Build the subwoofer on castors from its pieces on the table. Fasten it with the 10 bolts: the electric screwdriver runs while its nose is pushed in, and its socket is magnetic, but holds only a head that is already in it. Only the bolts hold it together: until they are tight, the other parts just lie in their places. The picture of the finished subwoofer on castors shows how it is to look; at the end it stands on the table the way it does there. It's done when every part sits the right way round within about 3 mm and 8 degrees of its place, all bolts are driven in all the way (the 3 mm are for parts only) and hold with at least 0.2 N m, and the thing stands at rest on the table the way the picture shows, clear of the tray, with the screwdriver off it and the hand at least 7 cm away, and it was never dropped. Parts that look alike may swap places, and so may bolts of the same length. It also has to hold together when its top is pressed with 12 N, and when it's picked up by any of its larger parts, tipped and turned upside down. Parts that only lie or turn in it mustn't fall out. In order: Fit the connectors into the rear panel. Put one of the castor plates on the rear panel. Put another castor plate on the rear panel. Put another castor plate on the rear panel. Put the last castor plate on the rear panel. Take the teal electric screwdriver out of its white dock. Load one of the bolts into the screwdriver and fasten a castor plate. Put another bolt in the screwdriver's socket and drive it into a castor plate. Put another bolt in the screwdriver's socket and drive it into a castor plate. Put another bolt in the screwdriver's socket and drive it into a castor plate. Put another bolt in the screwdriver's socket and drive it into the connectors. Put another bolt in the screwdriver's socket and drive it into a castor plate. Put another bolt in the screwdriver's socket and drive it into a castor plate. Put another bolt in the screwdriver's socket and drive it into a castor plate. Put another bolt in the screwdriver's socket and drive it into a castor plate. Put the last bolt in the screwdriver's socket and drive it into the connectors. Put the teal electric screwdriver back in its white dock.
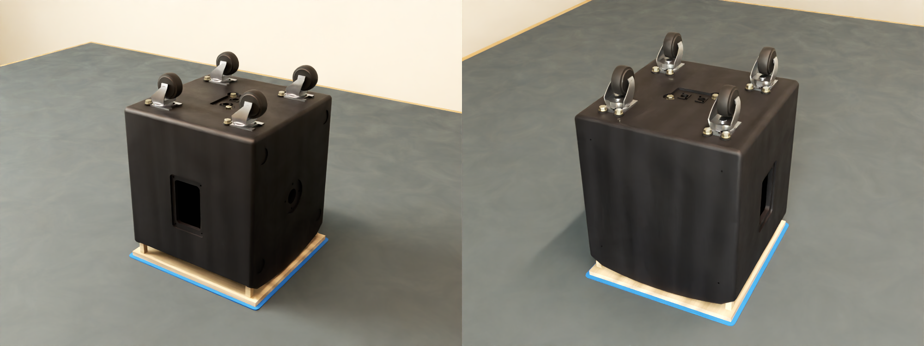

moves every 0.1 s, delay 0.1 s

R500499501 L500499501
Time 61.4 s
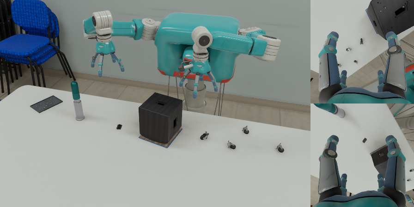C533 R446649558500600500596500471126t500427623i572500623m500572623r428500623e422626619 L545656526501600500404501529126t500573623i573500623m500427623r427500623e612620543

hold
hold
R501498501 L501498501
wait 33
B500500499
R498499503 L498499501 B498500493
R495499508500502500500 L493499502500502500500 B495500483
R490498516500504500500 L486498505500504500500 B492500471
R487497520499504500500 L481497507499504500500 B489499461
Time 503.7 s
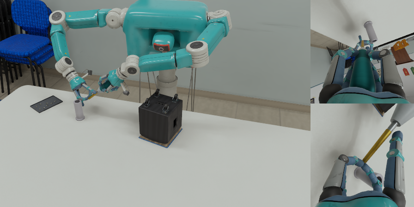C533 R413707583557571458441500419000t500495611i584500618m500506611r425500622e367632666 L438683574431567526492529405027t500520622i520500622m500480622r479500622e546635561

Li459506465m498538471r541506466e498490500
R500499500500500500500 Lt500470478i459506465m498538471r541506466
L500498500t500470479i459506465m498538471r541506467
Li459506465m498538471r541506467
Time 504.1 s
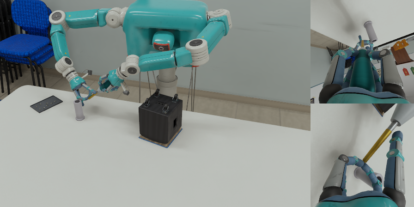C533 R413707583557571458441499419000t500495611i584500618m500506611r425500622e367632666 L438683574431567526492529405027t500520622i520500622m500480622r479500622e546632561

Lt500469478i459506465m498538471r541506466
R499499500 Li459506465m498538471r541506467
Li459506464m498538470r541506466
R498500501 Li459506465m498538471r541506467
R496502501 Lt500470479i459506465m498538471r541506467
R494504502 Li459506465m498538471r541506467
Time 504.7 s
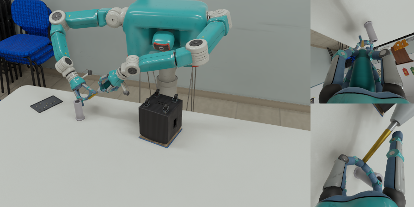C533 R412707583557571458441499419000t500495611i584500618m500506611r425500622e367632666 L438683574431567526492529405026t500520622i520500622m500480622r479500622e546632561

R493506502 Lt500469478i459506465m498538470r541506466
R493507502t500508494m500490492 Li459506465m498538470r541506466
R493507501 Li459506464m498538470r541506466
Lt500470479i459506465m498538471r541506467
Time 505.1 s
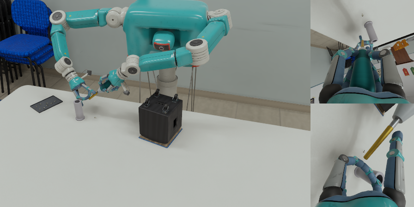C533 R410709585556571458441499419000t500496610i584500618m500503610r425500622e367633667 L438683574431567526492529405026t500520622i520500622m500480622r479500622e545632561

Li459506465m498538471r541506467
Rm500490491 Lt500469478i459506465m498538470r541506466
Li459506465m498538470r541506466
Rt500509494 Li459506464m498538470r541506466
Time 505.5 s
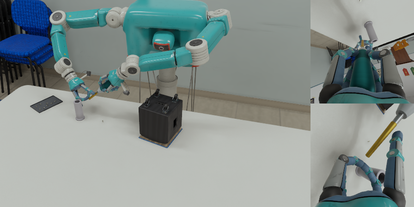C533 R410709585556571457441498420000t500496611i584500618m500503611r425500622e367633667 L438683574431567526492529405026t500520622i520500622m500480622r479500622e545632561

Lt500470479i459506465m498538471r541506467
Li459506465m498538471r541506467
Rm500490491 Lt500469478i459506464m498538470r541506466
Rt500508494m500490492 Li459506465m498538470r541506466
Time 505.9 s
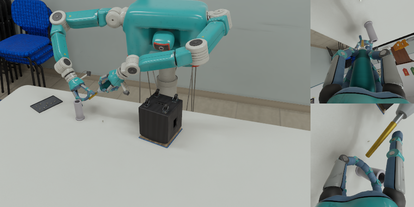C533 R410709584556571457440498420000t500496611i584500618m500503611r425500622e367633667 L438683574431567526492529405027t500520622i520500622m500480622r479500622e545632561

Ri502500499r499500499 Li459506464m498538470r541506466
Rm500491492 Lt500470479i459506465m498538471r541506467
Rt500508495r498500499 Li459506465m498538471r541506467
Ri502500499r498500499 Lt500469478i459506464m498538470r541506466
Rm500492493r498500499 Li459506465m499538470r541506466
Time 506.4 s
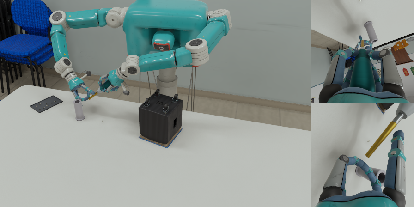C533 R410709584556571457440498420000t500496612i586500617m500503612r423500621e367633667 L438683574431567526492529405026t500520622i520500622m500480622r479500622e545632561

Rt500507495i501500499m500493493r497500499 Li459506464m499538470r541506466
Rt500506495i502500499m500493494r497500499 Lt500470479i459506465m499538471r541506467
Rr497500499 Li459506465m499538471r541506467
Rr498500499 L499497500i459506464m499538470r541506466
Rt500507495 L497495502t500469478i459506465m499538470r541506466
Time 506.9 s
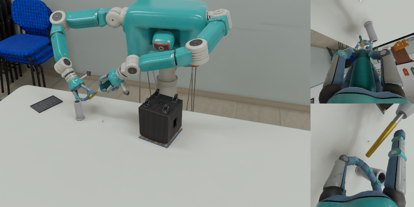C533 R410709584556571457440498420000t500496612i587500616m500503611r419500619e367633667 L438683574431567526492529405027t500520622i520500622m500480622r479500622e545632561

Rm500492493 L494492503499500499500i459506465m499538470r541506466
L494491503499499499500i459506464m499538470r541506466
L495493503t500470479i459506465m499538471r541506467
L497496502i459506465m499538471r541506467
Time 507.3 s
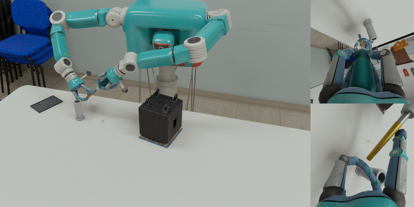C533 R410709584556571457440498420000t500496612i588500616m500503611r418500619e367633667 L436681576431568525493528404027t500520622i520500622m500480622r479500622e543629561

Li459506464m499538470r541506466
Lt500469478i459506464m499538470r541506466
Li459506464m499538470r541506466
Li459506464m499538470r541506466
Lt500470479i459506465m499538470r541506467
Li459506465m499538470r541506467
Li459506464m499538470r541506466
Lt500469478i459506464m499538470r541506466
Li459506464m499538470r541506466
Li459506464m499538470r541506466
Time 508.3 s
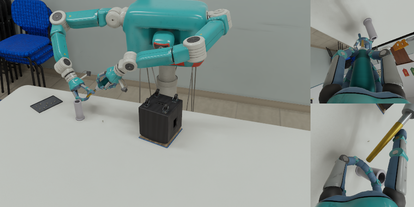C533 R410709584556571457440498420000t500496612i588500616m500503611r418500619e367633667 L435681576431568525493528404027t500520622i520500622m500480622r479500622e543629562

Lt500470479i459506465m499538470r541506467
Li459506465m499538470r541506467
Li459506464m499538470r541506466
Lt500469478i459506464m499538470r541506466
Li459506464m499538470r541506466
Li459506465m499538470r541506467
Lt500470479i459506465m499538470r541506467
Li459506465m499538470r541506467
Li459506464m499538470r541506466
Lt500469478i459506464m499538470r541506466
Li459506464m499538470r541506466
Lt500470479i459506465m499538470r541506467
Li459506465m499538470r541506467
Li459506465m499538470r541506467
Lt500469478i459506464m499538470r541506466
Li459506464m499538470r541506466
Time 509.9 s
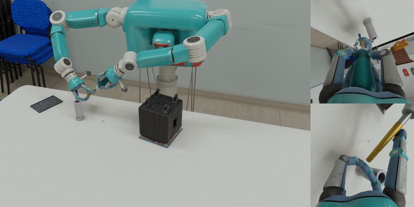C533 R410709584556571457440498420000t500496612i588500616m500503611r418500619e367633667 L435681576431568525493528404026t500520622i520500622m500480622r479500622e543629562

Lt500470479i459506465m499538470r541506467
L501502498i459506465m499538470r541506467
L502508498i459506465m499538470r541506467
L502510498t500469478i459506464m499538470r541506466
L500509499i459506465m499538470r541506467
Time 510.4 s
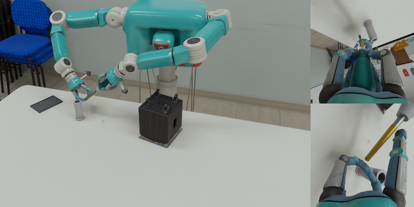C533 R410709584556571457440498420000t500496612i588500616m500503611r418500619e367633667 L436684575431568525493528404026t500520622i520500622m500480622r479500622e543631562

L499506499t500470479i459506465m499538470r541506467
L498503499i459506465m499538470r541506467
Li459506465m499538470r541506467
Li459506465m499538470r541506467
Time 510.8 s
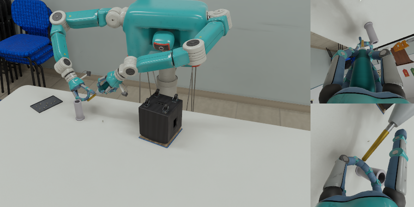C533 R410709584556571457440498420000t500496612i588500616m500503611r418500619e367633667 L435686575431568525493528404027t500520622i520500622m500480622r479500622e543633562

Li459506465m499538470r541506467
Li459506465m499538470r541506467
Li459506465m499538470r541506467
Li459506465m499538470r541506467
Li459506465m499538470r541506467
Li459506465m499538470r541506467
Li459506465m499538470r541506467
Li459506465m499538470r541506467
Li459506465m499538470r541506467
L499499500i459506465m499538470r541506467
L499499500503497498500i459506465m499538470r541506467
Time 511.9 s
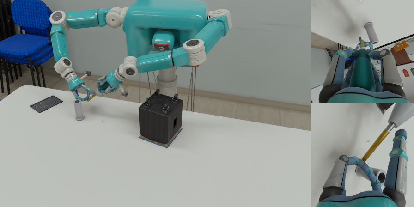C533 R410709584556571457440498420000t500496612i588500616m500503611r418500619e367633667 L435686575431568525493528404027t500520622i520500622m500480622r479500622e542633562

L499499500509492497500i459506465m499538470r541506467
L499499500513488496500t500469478i459506464m499538469r541506466
L500499499514487495500i459506465m499538470r541506467
L499498499513487495500t500470479i459506465m499538470r541506467
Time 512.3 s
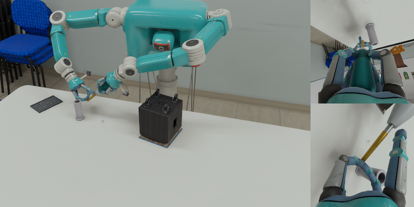C533 R410709584556571457440498420000t500496612i588500616m500503611r418500619e367633667 L435687575431568525507541409026t500520622i520500622m500480622r479500622e542633563

L499498499513487495500i459506464m499538470r541506467
L499499500513487495500i459506465m499538470r541506467
L499499499514487495500i459506465m499538470r541506467
L499498500514488495500i459506465m499538470r541506467
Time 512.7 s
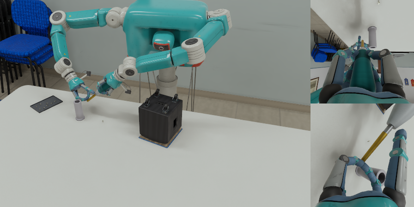C533 R410709584556571457440498420000t500496612i588500616m500503611r418500619e367633667 L435687575431568526530559425027t500520622i520500622m500480622r479500622e541632563

L499499500513488495500i459506465m499538470r541506467
L499499500513487495500i459506465m499538470r541506467
L500499500514487495500i459506465m499538470r541506467
L500499500514487495500i459506465m499538470r541506467
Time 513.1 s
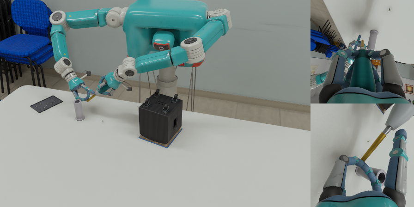C533 R410709584556571457440498420000t500496612i588500616m500503611r418500619e367633667 L434687575431568526545568443027t500520622i520500622m500480622r479500622e541631563

L499499499513487495500i459506465m499538470r541506467
L499498499513487495500i459506465m499538470r541506467
L500499500514487495500i459506465m499538470r541506467
L500499499510490497500i459506465m499538470r541506467
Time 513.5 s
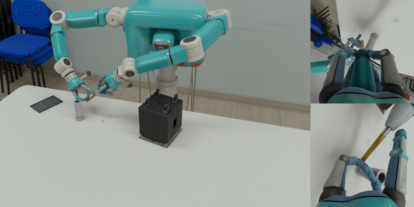C533 R410709584556571457440498420000t500496612i588500616m500503612r418500619e367633667 L434687575431567526560574468027t500520622i520500622m500480622r479500622e540629563

L499498499505496499500i459506465m499538470r541506467
Li459506465m499538470r541506467
Li459506465m499538470r541506467
Li459506465m499538470r541506467
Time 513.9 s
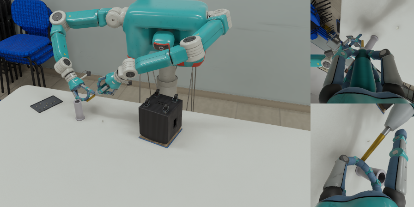C533 R410709584556571457440498420000t500496612i588500616m500503612r418500619e367633667 L434688575430567527563575477027t500520622i520500622m500480622r479500622e540630563

Li459506465m499538470r541506467e494484502
Li459506465m499538470r541506467
Li459506465m499538470r541506467
L501499500498501500500i459506464m499538469r541506466
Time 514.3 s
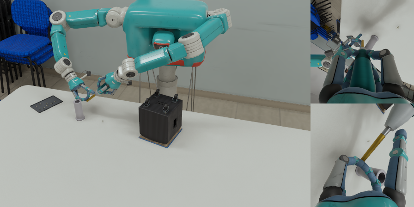C533 R410709584556571457440498420000t500496612i588500616m500503612r418500619e367633667 L434687576430567527562575477027t500520622i520500622m500480622r479500622e539626564

L500498500493506502500i459506465m499538470r541506467
L498498500489511504500i459506465m499538470r541506467
L498499500487513505500i459506465m499538470r541506467
L499500500486513505500i459506465m499538470r541506467
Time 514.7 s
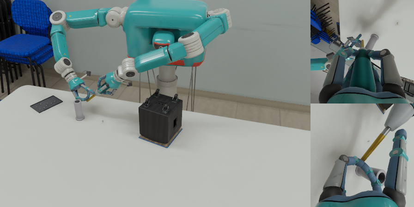C533 R410709584556571457440498420000t500496612i588500616m500503612r418500619e367633667 L434688576431567527556573462027t500520622i520500622m500480622r479500622e538627564

L499500500486513505500i459506465m499538470r541506467
L499499500487513505500i459506465m499538470r541506467
L499499499487513505500i459506465m499538470r541506467
L499499499487513505500i459506465m499538470r541506467
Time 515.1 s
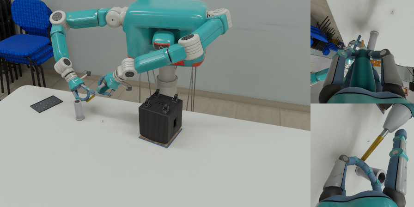C533 R410709584556571457440498420000t500496612i588500616m500503612r418500619e367633667 L433688576431567526541566437027t500520622i520500622m500480622r479500622e539629564

L499499500487513505500i459506465m499538470r541506467
L499498500486512505500i459506465m499538470r541506467
L499498500486512505500i459506465m499538470r541506467
L499499500487513505500i459506465m499538470r541506467
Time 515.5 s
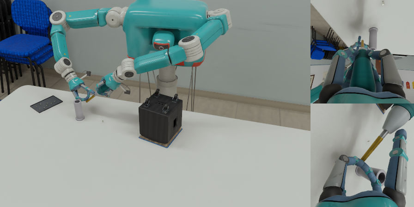C533 R410709584556571457440498420000t500496612i588500616m500503612r418500619e367633667 L433688576431568525523553419027t500520622i520500622m500480622r479500622e539630564

L499500500487513505500i459506465m499538470r541506467
L499500500487513505500i459506464m499538469r541506466
L499499500487513505500i459506464m499538469r541506466
L499498500488511505500i459506465m499538470r541506467
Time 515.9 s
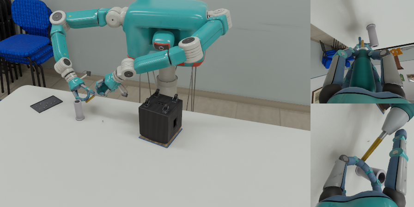C533 R410709584556571457440498420000t500496612i588500616m500503612r418500619e367633667 L433689576431568526502537407027t500520622i520500622m500480622r479500622e539632565

L499498500493506503500i459506465m499538470r541506467
Li459506464m499538469r541506466
Li459506464m499538469r541506466
Li459506464m499538469r541506466
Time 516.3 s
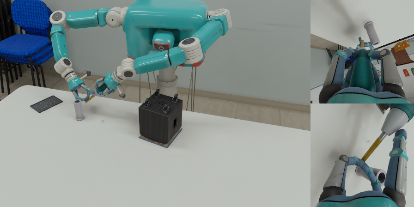C533 R410709584556571457440498420000t500496612i588500616m500503612r418500619e367633667 L432689576431568525493528404027t500520622i520500622m500480622r479500622e539632565

L500498499i459506465m499538470r541506467e497491500
Li459506465m499538470r541506467
Li459506464m499538469r541506466
Li459506464m499538469r541506466
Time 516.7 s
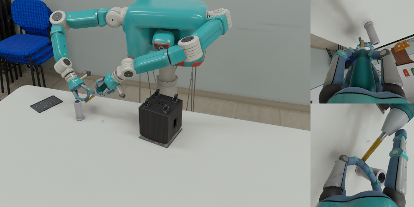C533 R410709584556571457440498420000t500496612i588500616m500503612r418500619e367633667 L432689576431568525493528404027t500520622i520500622m500480622r479500622e538630565

Rm500493493 Li459506464m499538469r541506466
R499502498 Li459506464m499538469r541506466
R498502499 Li459506464m499538469r541506466
R498503499 Li459506464m499538469r541506466
R496505500 Li459506464m499538469r541506466
R494506500 Li459506464m499538469r541506466
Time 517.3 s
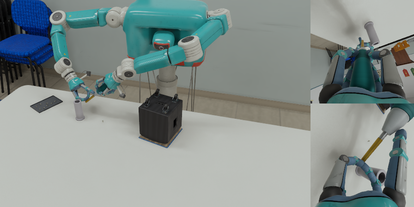C533 R409709585556571457440498420000t500496612i588500616m500503611r418500619e367633668 L433689576431568525493528404027t500520622i520500622m500480622r479500622e538630565

R496505500m500492493 Li459506464m499538469r541506466
R497502501t500507494i499500500m500490492r501500500 Li459506465m499538470r541506467
Ri499500501r502500501 Li459506465m499538470r541506467
Ri498500501 Li459506464m499538469r541506466
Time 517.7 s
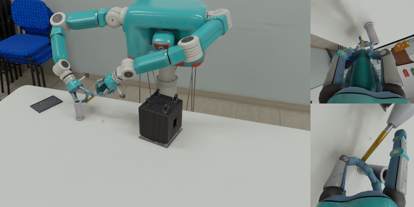C533 R408712585557571458441500419000t500496611i587500616m500504611r419500619e368635668 L432689576431568525493529404027t500520622i520500622m500480622r479500622e538630565

Ri496500502 Li459506464m499538469r541506466
Ri498500501r501500501 Li459506464m499538469r541506466
Ri497500502 Li459506465m499538470r541506467
Ri496500502r501500500 Li459506465m499538470r541506467
Ri497500502 Li459506464m499538469r541506466
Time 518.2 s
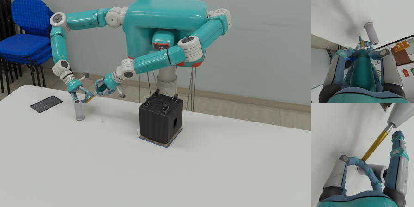C533 R408712585557571458441500419000t500496611i582500619m500504611r421500620e368635668 L432689576431568525493529404027t500520622i520500622m500480622r479500622e538630565

Ri498500501r501500500 Li459506464m499538469r541506466
Ri498500501 Li459506464m499538469r541506467
Ri499500500 Li459506464m499538469r541506467
Ri499500500 Li459506464m499538469r541506467
Ri499500500 Li459506464m499538469r541506466
Li459506464m499538469r541506466
Li459506464m499538469r541506467
Li459506464m499538469r541506467
Li459506464m499538469r541506467
Li459506464m499538469r541506467
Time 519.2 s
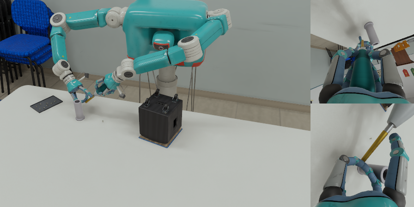C533 R408712585557571458441500419000t500496611i578500620m500504611r422500620e368635668 L432689576431568525493529404027t500520622i520500622m500480622r479500622e538630565

Li459506464m499538469r541506467
L501495501i459506464m499538469r541506467
L501490500i459506464m499538469r541506467
L501485500i459506464m499538469r541506467
L501484500500500499500i459506464m499538469r541506466
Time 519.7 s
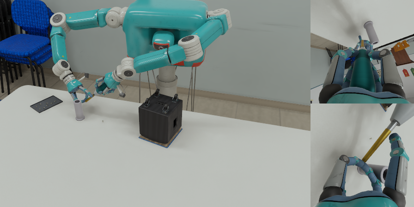C533 R408712585557571458441500419000t500496611i578500620m500504611r422500620e368635668 L433686576431568525493528404027t500520622i520500622m500480622r479500622e539628564

L501486501i459506464m499538469r541506466
L501491501i459506464m499538469r541506467
Li459506464m499538469r541506467
Li459506464m499538469r541506467
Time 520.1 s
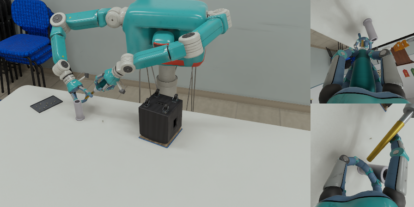C533 R408712585557571458441500419000t500496611i578500620m500504611r422500620e368635668 L433683576432568525493529404027t500520622i520500622m500480622r479500622e539625564

Li459506464m499538469r541506467
Li459506464m499538469r541506467
Li459506464m499538469r541506467
Li459506464m499538469r541506467
Li459506464m499538469r541506467
Li459506464m499538469r541506467
Li459506464m499538469r541506467
Li459506464m499538469r541506467
Li459506464m499538469r541506467
Li459506464m499538469r541506467
Li459506464m499538469r541506467
Li459506464m499538469r541506467
Li459506464m499538469r541506467
Li459506464m499538469r541506467
Li459506464m499538469r541506467
Li459506464m499538469r541506467
Li459506464m499538469r541506467
Li459506464m499538469r541506467
Li459506464m499538469r541506467
Li459506464m499538469r541506467
Li459506464m499538469r541506467
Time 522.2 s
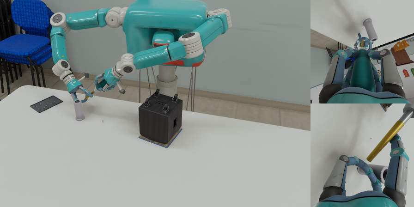C533 R408712585557571458441500419000t500496611i578500620m500504611r422500620e368635668 L433683576432568525493529404027t500520622i520500622m500480622r479500622e539625564

Li459506464m499538469r541506467
Li459506464m499538469r541506467
Li459506464m499538469r541506467
Li459506464m499538469r541506467
Li459506464m499538469r541506467
Li459506464m499538469r541506467
Li459506464m499538469r541506467
Li459506464m499538469r541506467
Li459506464m499538469r541506467
Li459506464m499538469r541506467
Li459506464m499538469r541506467
Li459506464m499538469r541506467
Li459506464m499538469r541506467
Li459506464m499538469r541506467
Li459506464m499538469r541506467
Li459506464m499538469r541506467
Li459506464m499538469r541506467
Li459506464m499538469r541506467
Li459506464m499538469r541506467
Li459506464m499538469r541506467
Li459506464m499538469r541506467
Li459506464m499538469r541506467
Li459506464m499538469r541506467
Li459506464m499538469r541506467
Li459506464m499538469r541506467
Li459506464m499538469r541506467
Li459506464m499538469r541506467
Li459506464m499538469r541506467
Li459506464m499538469r541506467
Li459506464m499538469r541506467
Li459506464m499538469r541506467
Li459506464m499538469r541506467
Li459506464m499538469r541506467
Li459506464m499538469r541506467
Li459506464m499538469r541506467
Li459506464m499538469r541506467
Li459506464m499538469r541506467
Li459506464m499538469r541506467
Li459506464m499538469r541506467
Li459506464m499538469r541506467
Li459506464m499538469r541506467
Li459506464m499538469r541506467
Li459506464m499538469r541506467
Li459506464m499538469r541506467
Li459506464m499538469r541506467
Li459506464m499538469r541506467
Li459506464m499538469r541506467
Li459506464m499538469r541506467
Li459506464m499538469r541506467
Li459506464m499538469r541506467
Li459506464m499538469r541506467
Li459506464m499538469r541506467
Li459506464m499538469r541506467
Li459506464m499538469r541506467
Li459506464m499538469r541506467
Li459506464m499538469r541506467
Li459506464m499538469r541506467
Li459506464m499538469r541506467
Li459506464m499538469r541506467
Li459506464m499538469r541506467
Li459506464m499538469r541506467
Li459506464r541506466
Li459506464r541506466
Li459506464m499538469r541506467
Li459506464m499538469r541506467
Li459506464r541506466
Li459506464r541506466
Li459506464r541506466
Li459506464r541506466
Li459506464r541506466
Li459506464r541506466
Li459506464r541506466
Li459506464r541506466
Li459506464r541506466
Li459506464r541506466
Li459506464r541506466
Li459506464r541506466
Li459506464r541506466
Li459506464r541506466
Li459506464r541506466
Li459506464r541506466
Li459506464r541506466
Li459506464r541506466
Li459506464r541506466
Li459506464r541506466
Li459506464r541506466
Li459506464r541506466
Li459506464r541506466
Li459506464r541506466
Li459506464r541506466
Li459506464r541506466
Li459506464r541506466
Li459506464r541506466
Li459506464r541506466
Li459506464r541506466
Li459506464r541506466
Li459506464r541506466
Li459506464r541506466
Li459506464r541506467
Li459506464r541506467
Li459506464m499538468r541506466
Li459506464m499538468r541506466
Li459506464r541506467
Li459506464r541506467
Li459506464r541506467
Li459506464r541506467
Li459506464r541506467
Li459506464r541506467
Li459506464r541506467
Li459506464r541506467
Li459506464r541506467
Li459506464r541506467
Li459506464r541506467
Li459506464r541506467
Li459506464r541506467
Li459506464r541506467
Li459506464r541506467
Li459506464r541506467
Li459506464r541506467
Li459506464r541506467
Li459506464r541506467
Li459506464r541506467
Li459506464r541506467
Li459506464r541506467
Li459506464r541506467
Li459506464r541506467
Li459506464r541506467
Li459506464r541506467
Li459506464r541506467
Li459506464r541506467
Li459506464r541506467
Li459506464r541506467
Lt500470480i459506464r541506467
Li459506464r541506467
Li459506464r541506467
Lt500470479i459506464r541506466
Li459506464r541506466
Li459506464r541506466
Li459506464r541506466
Li459506464r541506466
Li459506464r541506466
Li459506464r541506467
Rt500509493i501500500m500488490r499500500 Li459506464r541506467
R501498502t500514488i502500499m500481482r498500499 L504493499i459506464r541506466
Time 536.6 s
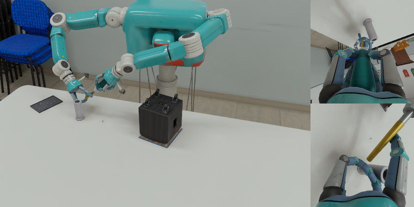C533 R408712585557571458441500419000t500497611i579500620m500504611r421500620e368635668 L433683576432568525493529404027t500520622i520500622m500480622r479500622e539625564

Rt500517483m500477474e500503503 L509488497i459506464r541506466
R502498503t500516485m500478477 L517479493i459506464r541506466
R503498505t500514486m500479479 L524472491i459506464r541506466
R503496505e501499505 L530467489i459506464r541506467
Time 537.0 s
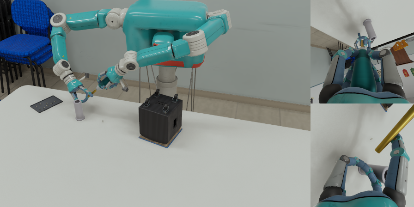C533 R408711586557571458441500419000t500497611i581500619m500504611r420500619e368636669 L441674572432569525493529404027t500520622i520500622m500480622r479500622e546619559

R504497506t500514487 L534467489i459506464r541506466
R508497505502501501500r499500500 L536467489i459506464m499538469r541506466
R514495502504501504500i501500500 L537469490i459506464r541506466
R523493499507501507500m500479480 L536473490i459506464r541506466
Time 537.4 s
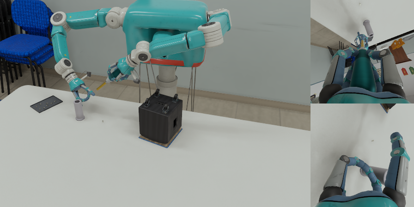C533 R412711587555573460440501420000t500497611i581500619m500504611r419500619e367633668 L455663568431568525494529404026t500520622i520500622m500480622r479500622e562608554

R530493497510503509500 L534477491i459506464r541506467
R533494494513504511500 L534478491i459506464r541506466
R533500488515506513500t500513488m500480481 L537476491i459506464r541506466
R528507479516509516500t500512488i501500499m500481482r499500499 L540474491i459506464r541506466
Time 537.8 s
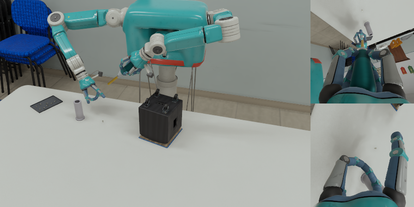C533 R425710585540587472436505424000t500497611i582500619m500504611r419500619e367635655 L470654564431568525494528404026t500520622i520500622m500480622r479500622e578603553

R520514469517511518500t500505493i506500496m500489489r494500496 L539473491i459506464r541506466
R513519464517511518500t500496498i511500493m500502497r489500493 L538473491i459506464r541506466
R509522465516511517500t500491500i511500492m500508500r488500491 L537474492i459506464r541506466
R506521470513510515500i509500493r490500492 L534477494i459506464r541506466
